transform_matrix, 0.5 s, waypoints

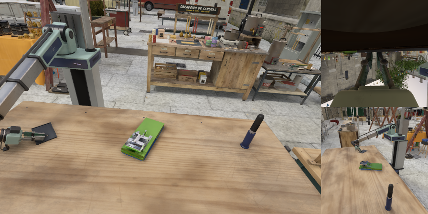R 681 124 21, -47 75 -47, -85 -53 1, 11. Base. Camera 1292 711 686, -82 4 -57, -1 100 8
matrix: 0.241 -0.848 -0.472 0.681 -0.400 -0.530 0.748 0.124 -0.884 0.008 -0.467 0.021; gripper: 0.011
base: 0.000 0.000 0.000

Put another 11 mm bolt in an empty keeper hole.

matrix: 0.242 -0.848 -0.472 0.681 -0.401 -0.530 0.747 0.124 -0.884 0.008 -0.468 0.018; gripper: 0.000
